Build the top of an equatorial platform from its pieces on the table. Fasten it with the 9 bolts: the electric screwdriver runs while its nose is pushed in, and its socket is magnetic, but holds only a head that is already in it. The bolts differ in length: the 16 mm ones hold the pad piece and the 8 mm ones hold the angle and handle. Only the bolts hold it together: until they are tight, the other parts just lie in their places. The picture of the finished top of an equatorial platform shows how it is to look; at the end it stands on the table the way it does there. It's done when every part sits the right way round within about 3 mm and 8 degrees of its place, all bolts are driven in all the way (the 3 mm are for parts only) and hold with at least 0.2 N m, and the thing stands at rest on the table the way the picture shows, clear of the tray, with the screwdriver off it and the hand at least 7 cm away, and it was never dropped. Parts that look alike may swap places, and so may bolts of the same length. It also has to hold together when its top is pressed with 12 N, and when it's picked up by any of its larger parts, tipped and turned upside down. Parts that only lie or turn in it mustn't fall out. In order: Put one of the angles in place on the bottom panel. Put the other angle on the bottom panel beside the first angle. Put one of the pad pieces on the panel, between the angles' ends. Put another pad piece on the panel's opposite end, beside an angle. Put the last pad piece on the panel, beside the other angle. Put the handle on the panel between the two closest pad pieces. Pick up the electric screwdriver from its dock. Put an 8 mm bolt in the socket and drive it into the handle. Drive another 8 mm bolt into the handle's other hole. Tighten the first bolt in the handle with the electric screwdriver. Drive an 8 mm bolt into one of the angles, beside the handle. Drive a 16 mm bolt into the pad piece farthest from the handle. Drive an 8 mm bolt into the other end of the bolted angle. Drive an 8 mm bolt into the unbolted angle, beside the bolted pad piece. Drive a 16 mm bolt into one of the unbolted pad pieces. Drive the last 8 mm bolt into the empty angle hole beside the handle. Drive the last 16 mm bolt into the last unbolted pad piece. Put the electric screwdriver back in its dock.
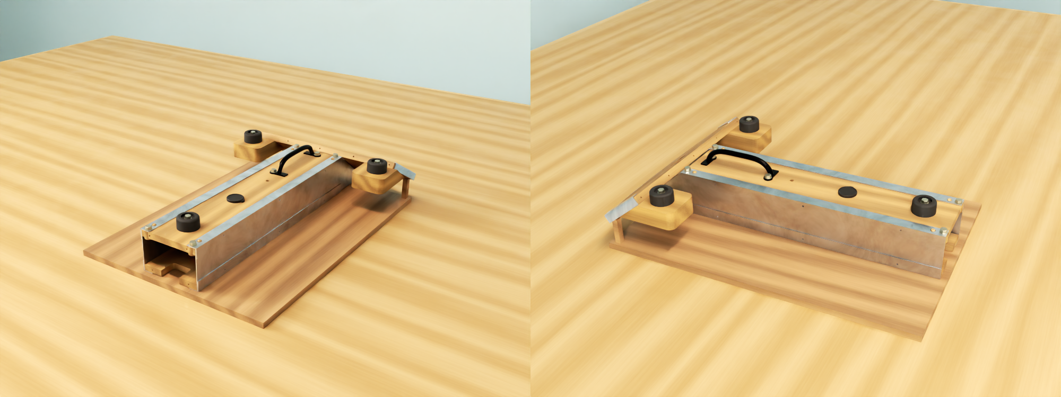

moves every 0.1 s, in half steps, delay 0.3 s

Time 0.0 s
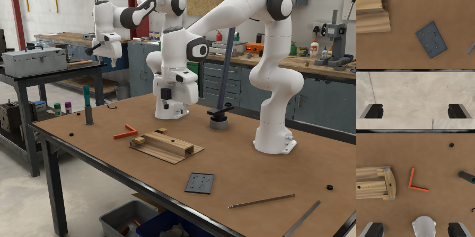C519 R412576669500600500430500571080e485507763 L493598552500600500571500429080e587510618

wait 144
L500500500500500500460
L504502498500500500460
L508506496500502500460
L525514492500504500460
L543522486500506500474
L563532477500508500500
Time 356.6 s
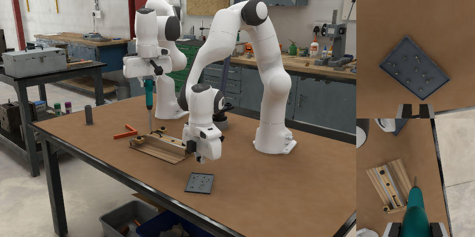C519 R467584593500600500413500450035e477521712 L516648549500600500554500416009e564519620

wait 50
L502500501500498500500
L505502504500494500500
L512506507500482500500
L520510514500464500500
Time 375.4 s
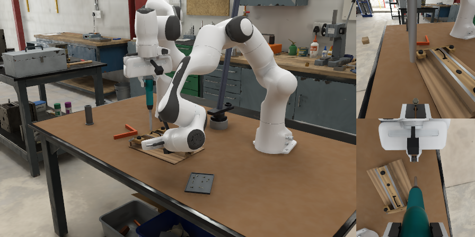C519 R467584593501600500413501450035e477521712 L475639582452532582586499550002e547536608

hold
L500500500
hold
hold
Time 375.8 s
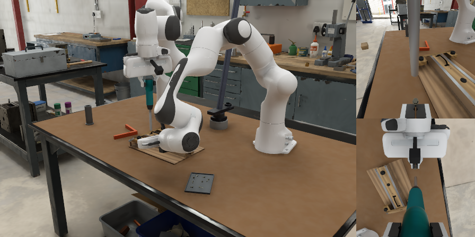C519 R467584593501600500413501450035e477521712 L472639587453529583587500550002e546537609

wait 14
L497500503502500501509
L494498511
L489496519501498498500
L483494527
L483492527
L487492518500498500500
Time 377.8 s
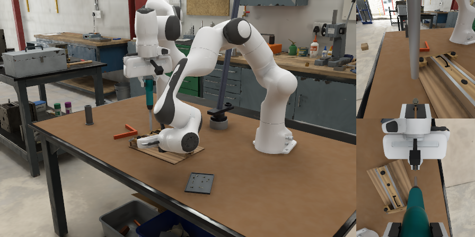C519 R467584593501600500413501450035e477521712 L471638588452528583587500550002e546537609

L494492508
L497496503500500500509
L500498500
hold
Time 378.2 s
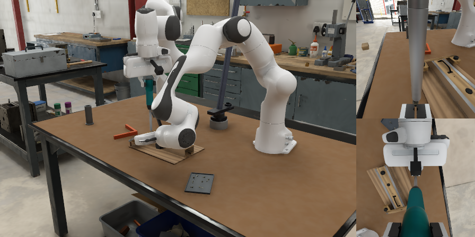C519 R467584593501600500413501450035e477521712 L468637592451528583586499551003e547535611

hold
hold
hold
hold
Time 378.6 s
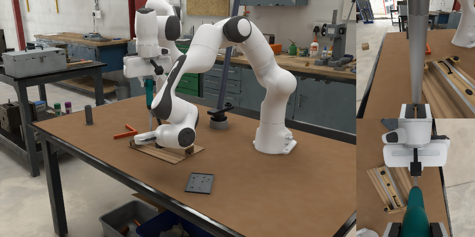C519 R467584593501600500413501450035e477521712 L468636593451528583586499551003e547535611

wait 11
L500500503
L500500503499500502500
L499502502
hold
hold
hold
hold
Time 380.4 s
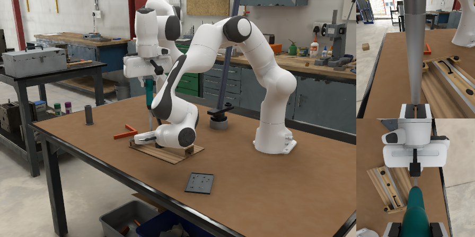C519 R467584593501600500413501450035e477521712 L468637593451528583586500551003e547535611

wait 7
L500500500500498500500
L502500501501494498500
L502498501501494498500e501496508
L499496502
L500496500
L501496498
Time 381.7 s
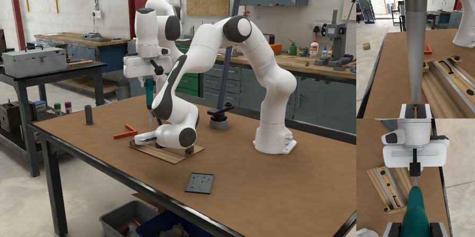C519 R467584593501600500413501450035e477521712 L468637593450528582585499553003e547534612

L500494500
L500494500
L500494500
hold
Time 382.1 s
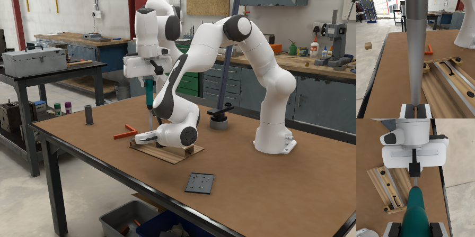C519 R467584593501600500413501450035e477521712 L468636593449528581584499554003e547534613

L499498502505500504500
L499498502515500510500
L499498502521502512500
L497498500523504514500
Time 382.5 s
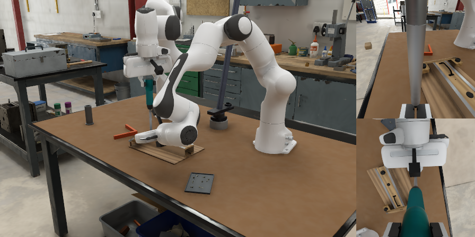C519 R467583593501600500413501450035e477521712 L468635593449528581584499554003e548533612

L496496502521504515500
L500498500521502515500
L499498502518502513500
hold
